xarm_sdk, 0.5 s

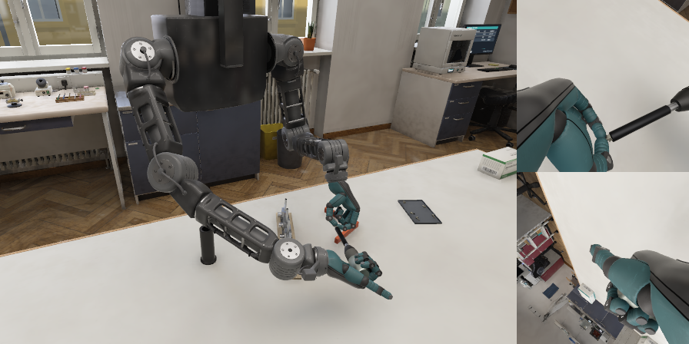R 687 58 181, 37 79 49, 36 37 -86, 0, tips 65 96 80, 22 33 66, 5 31 60, -11 32 65. L 491 106 114, 18 -68 -71, -60 -65 47, 0, tips 17 -39 106, 19 -53 107, 7 -44 65, -10 -42 58. Base. Camera 997 -493 685, -74 49 -46, 55 84 1
right.set_servo_cartesian([686.8, 58.5, 181.1, -60.2, -8.6, -29.9])
right.set_gripper_position(0)
right.move_thumb(64.8, 95.5, 79.6)
right.move_index(21.7, 33.3, 66.1)
right.move_middle(4.6, 31.1, 59.9)
right.move_ring(-11.2, 31.6, 64.6)
left.set_servo_cartesian([491.3, 105.9, 114.1, 146.2, -31.9, -23.2])
left.set_gripper_position(0)
left.move_thumb(17.0, -39.3, 106.3)
left.move_index(19.1, -52.8, 107.5)
left.move_middle(6.5, -43.9, 64.9)
left.move_ring(-9.8, -42.1, 57.8)
base.move(0.0, 0.0, 0.0)

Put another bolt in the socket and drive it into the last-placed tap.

right.set_servo_cartesian([687.2, 58.9, 181.4, -60.3, -8.5, -30.1])
right.move_thumb(63.1, 96.4, 79.7)
right.move_index(21.5, 36.0, 61.8)
right.move_middle(4.7, 34.6, 57.1)
right.move_ring(-11.6, 34.4, 59.7)
left.set_servo_cartesian([492.1, 106.7, 112.4, 147.1, -24.7, -23.7])
left.move_thumb(17.7, -42.6, 104.3)
left.move_index(19.8, -49.2, 105.4)
left.move_middle(6.5, -44.4, 64.4)
left.move_ring(-9.8, -42.3, 58.2)
